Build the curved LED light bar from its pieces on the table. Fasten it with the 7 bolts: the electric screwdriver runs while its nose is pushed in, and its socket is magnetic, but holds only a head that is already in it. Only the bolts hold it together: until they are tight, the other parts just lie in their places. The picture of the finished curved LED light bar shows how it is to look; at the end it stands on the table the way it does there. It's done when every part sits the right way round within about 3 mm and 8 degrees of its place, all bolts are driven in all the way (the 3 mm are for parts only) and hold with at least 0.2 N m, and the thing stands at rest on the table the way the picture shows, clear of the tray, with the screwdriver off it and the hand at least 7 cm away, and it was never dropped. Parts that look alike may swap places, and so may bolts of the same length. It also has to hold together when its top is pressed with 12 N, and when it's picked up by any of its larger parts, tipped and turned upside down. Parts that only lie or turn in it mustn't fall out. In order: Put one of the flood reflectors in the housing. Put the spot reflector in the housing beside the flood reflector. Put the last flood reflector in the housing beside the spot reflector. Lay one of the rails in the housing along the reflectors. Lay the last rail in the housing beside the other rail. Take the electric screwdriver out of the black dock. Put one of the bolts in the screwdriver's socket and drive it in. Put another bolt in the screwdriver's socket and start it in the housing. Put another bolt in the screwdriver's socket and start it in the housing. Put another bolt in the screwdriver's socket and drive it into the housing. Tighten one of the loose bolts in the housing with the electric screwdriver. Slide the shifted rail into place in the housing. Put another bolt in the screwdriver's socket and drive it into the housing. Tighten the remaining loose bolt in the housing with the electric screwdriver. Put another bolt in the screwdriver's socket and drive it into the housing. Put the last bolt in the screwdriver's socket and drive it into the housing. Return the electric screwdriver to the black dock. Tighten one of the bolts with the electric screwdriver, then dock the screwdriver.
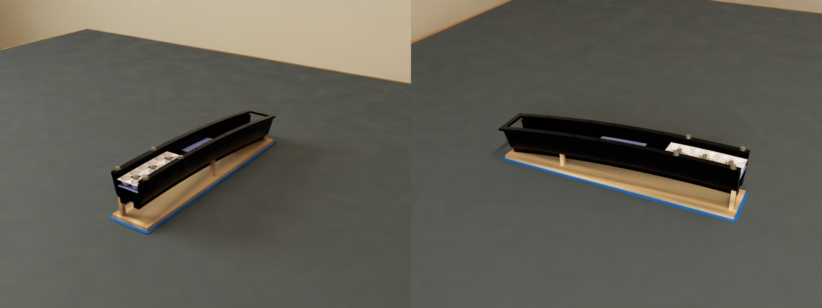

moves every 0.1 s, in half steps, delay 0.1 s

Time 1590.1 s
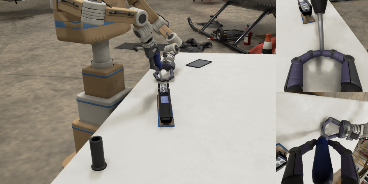C521 R518603620528585544532449580026t500479645i500521646e452527562 L523629632469550419407500536000t500507629i500494630e528575739

hold
hold
hold
hold
hold
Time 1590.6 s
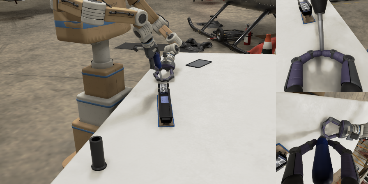C521 R518603620528585544532449580026t500479645i500521646e452527562 L523629632469550419407500536000t500507629i500494630e528575739

hold
Li500509493
Li500508494
hold
Li500509493
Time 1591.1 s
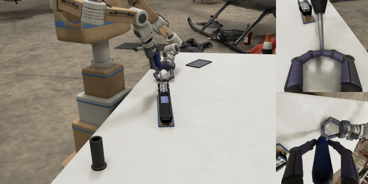C521 R518603620528585544532449580026t500479645i500521646e452527562 L523629632469550419407500536000t500507630i500494630e528575739

Lt500497499
Lt500498500
Li500508494
hold
hold
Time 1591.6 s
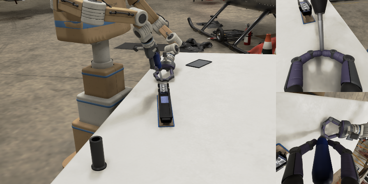C521 R518603620528585544532449580026t500479645i500521646e452527562 L523629632469550419407500536000t500507629i500494630e528575739

hold
Li500507495
hold
hold
hold
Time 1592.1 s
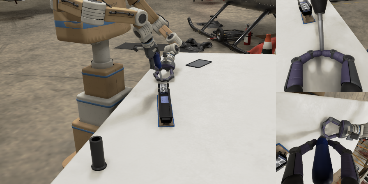C521 R518603620528585544532449580026t500479645i500521646e452527562 L523629632469550419407500536000t500507629i500494630e528575739

hold
Li500508494
hold
hold
hold
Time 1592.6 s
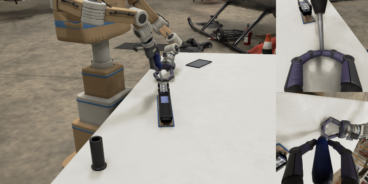C521 R518603620528585544532449580026t500479645i500521646e452527562 L523629632469550419407500536000t500507629i500494630e528575739

hold
hold
hold
hold
Li500509494
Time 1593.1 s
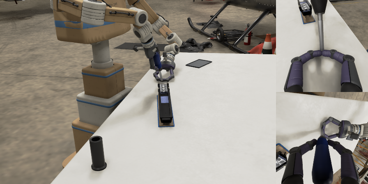C521 R518603620528585544532449580026t500479645i500521646e452527562 L523629632469550419407500536000t500507629i500494630e528575739

hold
hold
hold
R497500503 Lt500499500i500505497
Lt500499500i500501500
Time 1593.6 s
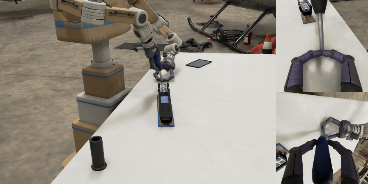C521 R518603620528585544532449580026t500479645i500521646e452527562 L523629632469550419407500536000t500507630i500494630e528575739

R497498501 Lt500502500i500498500
Lt500504500i500496500
Lt500502500i500498500
Lt500503500i500497500
Lt500507501i500494500
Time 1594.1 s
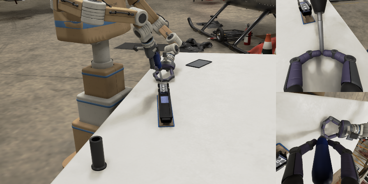C521 R518602619528585544532449580026t500479645i500521646e452527562 L523629632469550419407500536002t500510629i500491630e528575739

Lt500508501
Lt500505500
Lt500501500
Lt500499500
hold
R497496503
R497492501
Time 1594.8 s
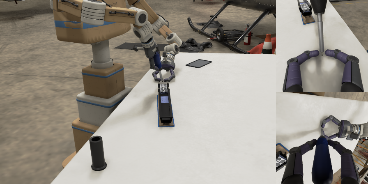C521 R518602619528585544532449580026t500479645i500521646e452527562 L523629632469550419407500536014t500516630i500485630e528575739

R495486496
R493478490
R493478490 L497498501
R495486496
R498492499
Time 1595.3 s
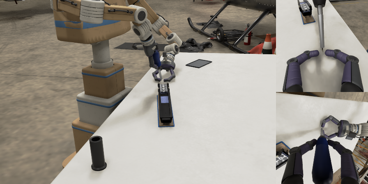C521 R517599618527586544532449580026t500479645i500521646e451525560 L523629632469550419407500536014t500516630i500485630e528575739

hold
hold
hold
hold
hold
hold
hold
hold
hold
R497496501
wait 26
R497494501
R495486496
R492476490 L499496502
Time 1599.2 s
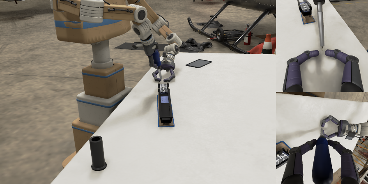C521 R517599618527586544532449580026t500479645i500521646e451525560 L523629632469550419407500536014t500516630i500485630e528575739

R482458481 L501486507505500498500
R478442470 L502472514511500496500t500501500i500499500
R482436461496498500500 L510450526519500493500
R489440456490494502500 L517436541529500489500t500503500i500497500
R500452456481490502500 L532434554534500487500
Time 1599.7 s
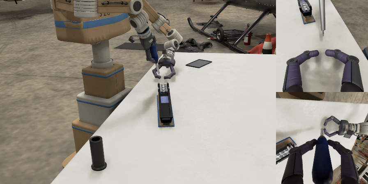C521 R513589612527586543532450580026t500479645i500521646e446519557 L524624635470556423407500536015t500517630i500485630e531572741

R507466455474486504500 L541444565537502486500t500503500i500496500
R513474453470482504500 L547448572537502486500t500502500
R516478450467482505500 L547448572540502485500t500503500i500496500
R516480450467482505500 L545448571539500487500e556412484
R515480452469482506500 L546446569539500487500t500504500i500496500e556394484
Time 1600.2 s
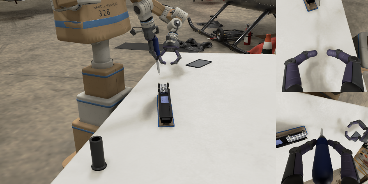C521 R516581598519595524520472594026t500479645i500521646e452505562 L535610653480582447407501536025t500521630i500479630e546553743

R516480450470482508500e539456549 L548444572540500485500e549382483
R515482452470482508500 L547444572539502487500t500504500i500496500e538386480
R512490459475484506500 L548444574539502487500e528386477
R507502470480488504500 L546446573539500487500t500503500i500497500
R502508486 L542448567539500487500
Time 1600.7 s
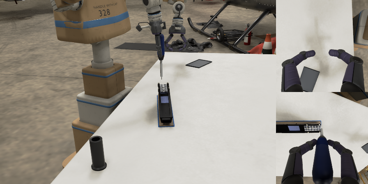C521 R520578586511599505507494600026t500479645i500521646e459497571 L547598670490596473407501537034t500526630i500475630e554530741

R498510495 L539452564536500488500t500502500i500498500
R496504498498500499500 L531460547526500490500
R496500500 L521474531519500493500
L509486515
hold
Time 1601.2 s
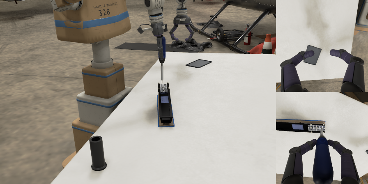C521 R520580584510599501505499600026t500479645i500521646e461498573 L556589684500600498407500536039t500528630i500472631e555509737

hold
hold
hold
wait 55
R499500502
R502510505
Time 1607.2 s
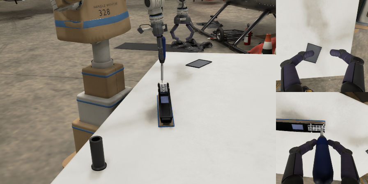C521 R520580584510599501505499600026t500479645i500521646e461498573 L557588685500600499407500537040t500528630i500472631e555508736

R504514506
R500508504
hold
hold
hold
